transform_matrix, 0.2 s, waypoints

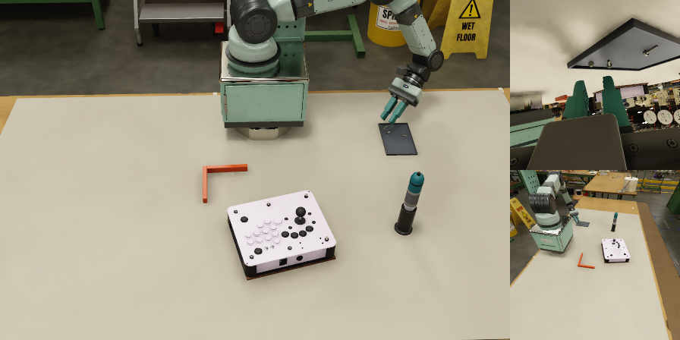R 43 398 42, 54 -57 -62, 72 69 0, 20. Camera 1419 -57 1168, -71 2 -70, 2 100 0
matrix: -0.427 0.723 0.544 0.043 0.448 0.691 -0.567 0.398 -0.786 0.001 -0.619 0.042; gripper: 0.020

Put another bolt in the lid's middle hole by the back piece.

matrix: -0.427 0.722 0.544 0.043 0.448 0.691 -0.567 0.398 -0.785 0.001 -0.619 0.037
